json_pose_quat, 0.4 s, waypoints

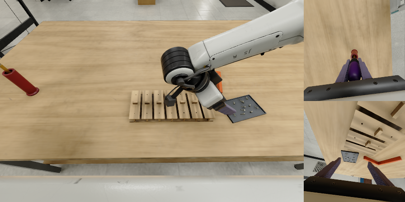R 399 -238 77, 19 -72 -67, 97 26 0, 108. L 488 521 185, 0 0 -100, -100 0 0, 31. Base. Camera 143 0 420, 58 0 -82, 0 -100 0
{"right": {"position": [0.399, -0.238, 0.077], "rotation": [0.321, 0.557, 0.724, -0.250], "gripper": 0.108}, "left": {"position": [0.488, 0.521, 0.185], "rotation": [0.001, -0.708, 0.706, -0.001], "gripper": 0.031}, "base": [0.000, 0.000, 0.000]}

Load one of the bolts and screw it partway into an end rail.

{"left": {"position": [0.478, 0.504, 0.255], "rotation": [0.002, -0.707, 0.707, -0.001], "gripper": 0.000}}
